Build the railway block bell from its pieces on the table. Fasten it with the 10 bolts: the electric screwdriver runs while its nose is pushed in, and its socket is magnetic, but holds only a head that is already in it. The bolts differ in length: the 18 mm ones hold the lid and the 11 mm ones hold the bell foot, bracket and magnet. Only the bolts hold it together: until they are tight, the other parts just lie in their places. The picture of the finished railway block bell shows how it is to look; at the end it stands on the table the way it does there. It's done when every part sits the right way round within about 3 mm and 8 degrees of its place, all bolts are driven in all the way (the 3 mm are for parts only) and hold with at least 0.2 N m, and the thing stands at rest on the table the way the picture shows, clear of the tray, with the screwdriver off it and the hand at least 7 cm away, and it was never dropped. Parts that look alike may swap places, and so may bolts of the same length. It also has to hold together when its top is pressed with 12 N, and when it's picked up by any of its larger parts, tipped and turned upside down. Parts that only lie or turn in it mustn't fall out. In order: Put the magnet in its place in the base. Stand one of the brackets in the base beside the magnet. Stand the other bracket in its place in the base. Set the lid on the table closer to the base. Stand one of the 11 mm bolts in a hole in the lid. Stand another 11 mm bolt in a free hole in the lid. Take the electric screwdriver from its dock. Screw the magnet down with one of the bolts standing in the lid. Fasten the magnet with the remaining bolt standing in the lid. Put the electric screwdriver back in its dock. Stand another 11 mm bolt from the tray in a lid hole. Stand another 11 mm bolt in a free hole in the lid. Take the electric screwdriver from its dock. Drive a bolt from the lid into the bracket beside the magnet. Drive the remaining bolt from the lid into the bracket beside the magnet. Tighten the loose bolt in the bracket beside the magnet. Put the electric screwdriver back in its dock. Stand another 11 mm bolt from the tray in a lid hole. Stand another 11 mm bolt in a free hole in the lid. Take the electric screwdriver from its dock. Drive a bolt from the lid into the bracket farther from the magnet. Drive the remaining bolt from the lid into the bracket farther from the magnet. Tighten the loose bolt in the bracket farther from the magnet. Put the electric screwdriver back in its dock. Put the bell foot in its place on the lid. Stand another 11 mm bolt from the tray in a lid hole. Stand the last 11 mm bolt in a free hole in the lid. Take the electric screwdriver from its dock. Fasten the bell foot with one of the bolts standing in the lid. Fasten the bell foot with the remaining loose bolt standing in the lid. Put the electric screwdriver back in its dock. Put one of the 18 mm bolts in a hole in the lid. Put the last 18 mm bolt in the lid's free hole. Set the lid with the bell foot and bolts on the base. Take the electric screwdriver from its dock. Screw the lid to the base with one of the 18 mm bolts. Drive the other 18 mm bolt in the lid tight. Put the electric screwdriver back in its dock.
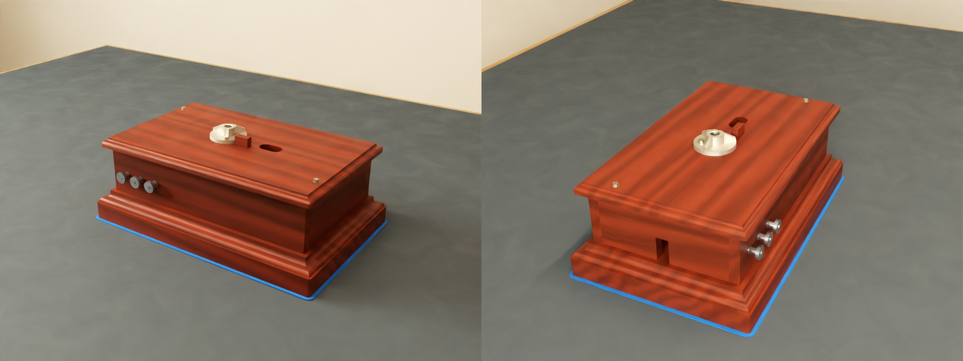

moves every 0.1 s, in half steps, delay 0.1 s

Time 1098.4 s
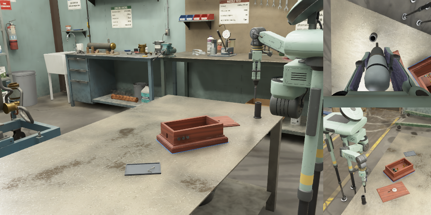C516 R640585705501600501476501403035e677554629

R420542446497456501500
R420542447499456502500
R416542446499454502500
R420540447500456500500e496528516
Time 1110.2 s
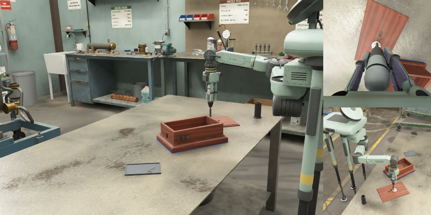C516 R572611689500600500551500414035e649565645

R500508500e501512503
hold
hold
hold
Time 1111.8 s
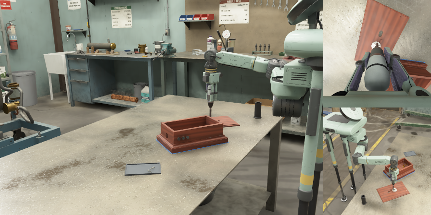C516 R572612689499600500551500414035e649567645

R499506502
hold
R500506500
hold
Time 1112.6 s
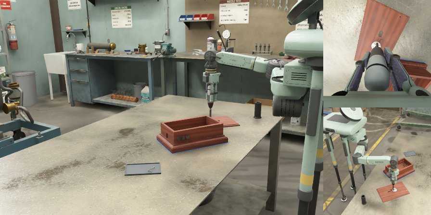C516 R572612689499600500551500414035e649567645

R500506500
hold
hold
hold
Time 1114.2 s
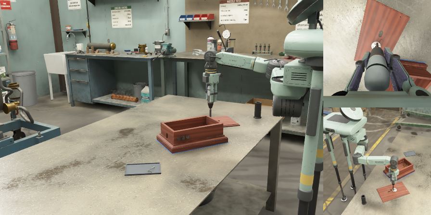C516 R572613689500600500552500414035e649567645

hold
hold
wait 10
R500504500500496500500
R500500500500492500500
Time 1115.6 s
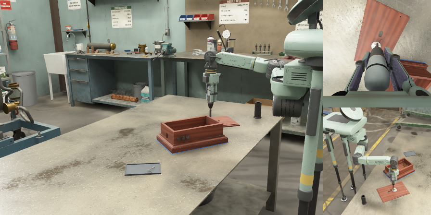C516 R572613689499600500552500415035e650567645

R500496500500492500500
R500494500
R500492500500498500500
R500490500
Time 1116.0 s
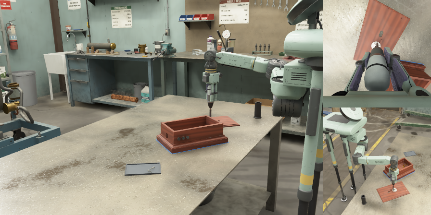C516 R572612689500600500555500417035e649567645

hold
R500492500
hold
hold
hold
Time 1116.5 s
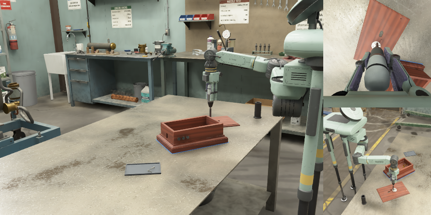C516 R572611689500600500556500417035e649566645

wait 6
R500494500
R500490500
R494484500
R484480502500498500500
R466478506500496500500
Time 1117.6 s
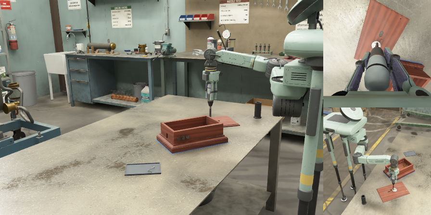C516 R571609689499600500556500417035e649566645

R447478510500496500500
R427482512500494500500
R414486516502492501500
R408488516502492501500
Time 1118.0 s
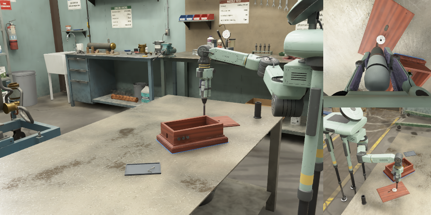C516 R560605691500600499558500419035e636564646

R413492516503492499500
R427494512502494501500
R449498510502496501500
R471502508
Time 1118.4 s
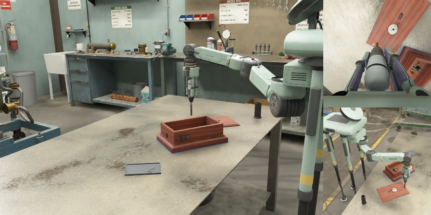C516 R542604694500600499563499422035e614563644

R486504503502498501500
R497504501
R500502500
hold
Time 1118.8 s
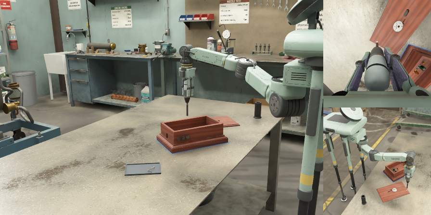C516 R538605695500600500564500423035e610564644

hold
hold
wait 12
R500498500
R500506500
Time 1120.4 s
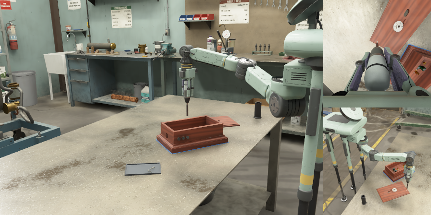C516 R538605695500600500564500423035e610564644

R500518500
R502528501
R502532501
R503526499
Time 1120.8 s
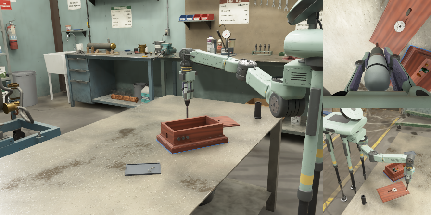C516 R538610695500600500564500423035e611566644

R501516498
R498508499
R498512499
hold
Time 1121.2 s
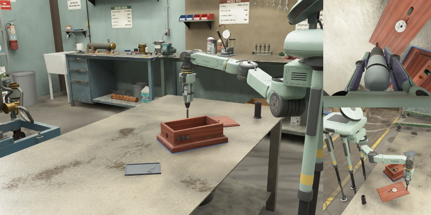C516 R538613695500600500564501423035e612568645

hold
hold
hold
hold
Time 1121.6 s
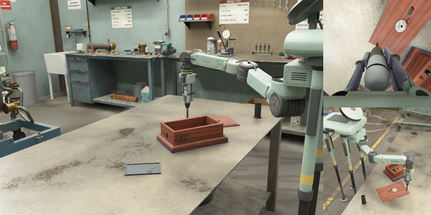C516 R538613695499600500564501423035e612568645

hold
hold
hold
hold
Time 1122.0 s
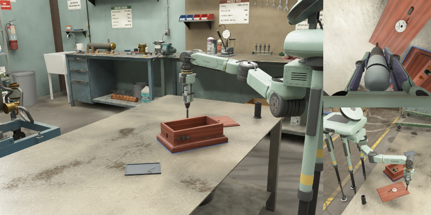C516 R538613695499600500564501423035e612568645

hold
R500504500
R500500500
R500496500498492499500
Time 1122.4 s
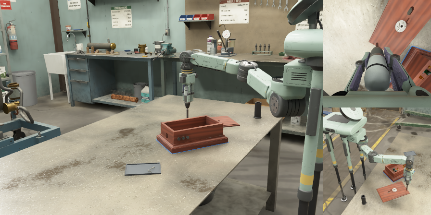C516 R538613695499600500564501423035e612568645

R500494500500472500500
R500494500500452500500
R500494500500434500500
R498496499500432500500
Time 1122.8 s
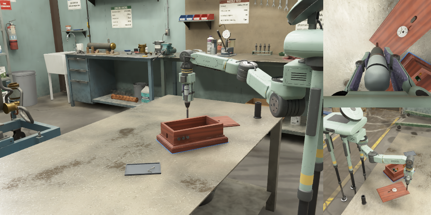C516 R538612695500600500582500442035e612568645

R500500500500460500500
R501504498500486500500
R501506498
R500508500
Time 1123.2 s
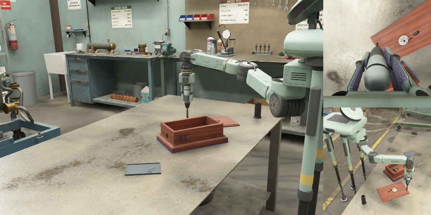C516 R538613695500600500594500466035e612569645

hold
R500508500
hold
hold
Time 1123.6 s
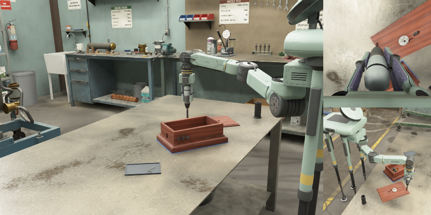C516 R538613695500600500594500466035e612569645

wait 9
R499504502
R499500502
R500496500
R500492500
R500484500
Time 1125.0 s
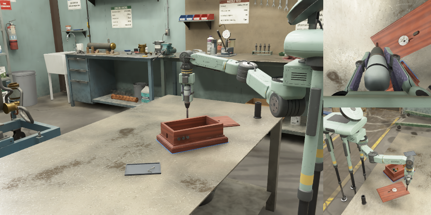C516 R538613695500600500594500466035e612569645

R501476498
R508472497
R519474496500502500500
R541478494500504500500
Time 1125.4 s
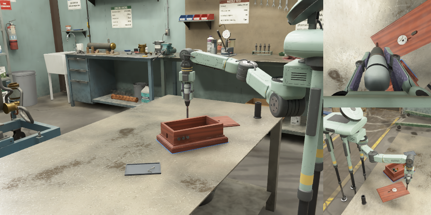C516 R539609695500600500594500466035e612567645

R559482491500506500500
R582484487500506500500
R594490485498508499500
R584498487498508499500
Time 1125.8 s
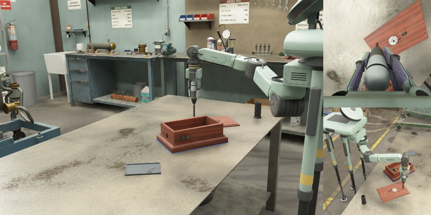C516 R551606693500600501593500462035e626564646

R564504490498506499500e565510499
R539510494
R519512496
R506510500
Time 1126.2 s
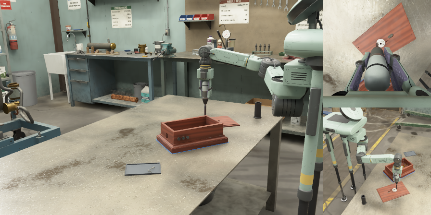C516 R565607691500600500591500458035e641566646

R502504501
R500500500
hold
hold
hold
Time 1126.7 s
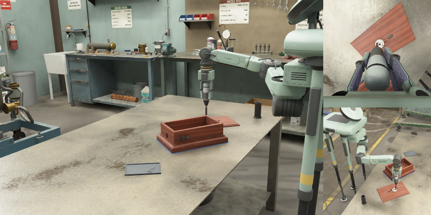C516 R566609691500600500591500458035e642566646

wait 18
R500498500
R500502500
R500508500
hold
hold
hold
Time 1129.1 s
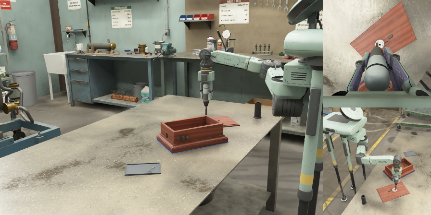C516 R566610691500600500591500458035e642567646

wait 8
R500498500
R502502501
R502504501
R500506500
R500506500
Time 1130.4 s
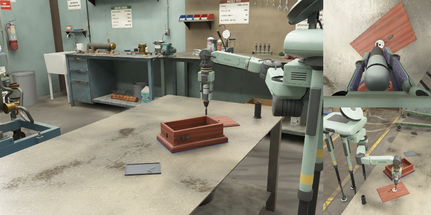C516 R566611691500600500591500458035e642568647

R500506500
R500508500
hold
hold
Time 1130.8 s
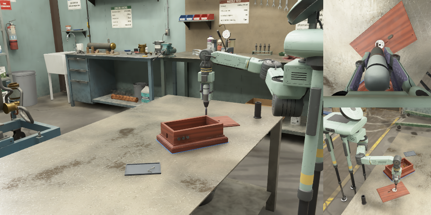C516 R566611691500600500591500458035e642568647

hold
R500506500
R500508500
hold
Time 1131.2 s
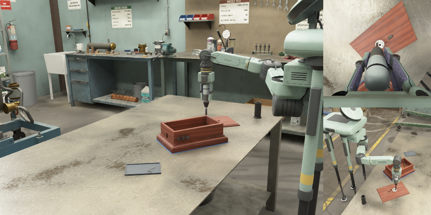C516 R566611691500600500591500458035e642568647

hold
hold
hold
R499506502
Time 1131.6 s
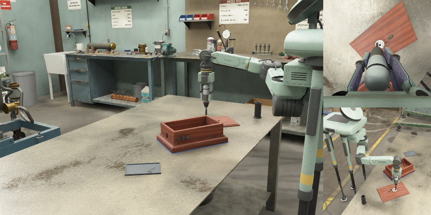C516 R566612691500600500591500458035e642568647

hold
hold
R500508500
hold
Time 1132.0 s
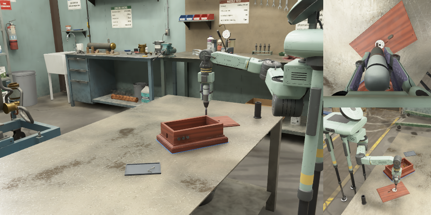C516 R566612691500600499591500458035e642568647

hold
hold
hold
hold
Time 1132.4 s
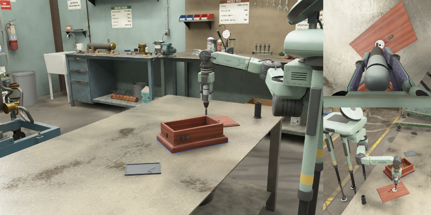C516 R566612691500600500591500458035e642568647

hold
hold
R500508500
hold
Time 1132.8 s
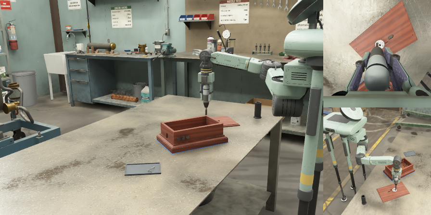C516 R566612691500600500591500458035e642568647

hold
hold
hold
hold
